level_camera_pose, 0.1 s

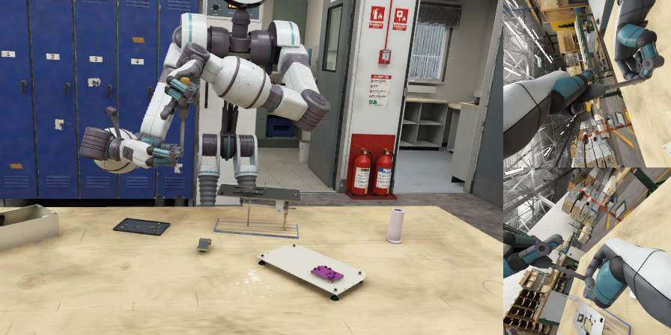R -173 266 1217, 94 1 34, 33 14 -93, 0, tips 21 49 133, 28 65 136, 9 55 86. L -127 130 1174, 62 43 -66, 71 5 70, 0, tips 85 -118 98, 31 -41 87, 7 -44 69. Base. Camera 532, 2 24 97, 100 -6 0
R457567554594501534533514407000t500500500i500500500m500500500 L468532544562543434571505570000t500500500i500500500m500500500 B500500500

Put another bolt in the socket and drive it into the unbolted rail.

R457566554594502534533514407000t504503498i501496498 L468533544563542434571505570000t499500501i501499495m500496499
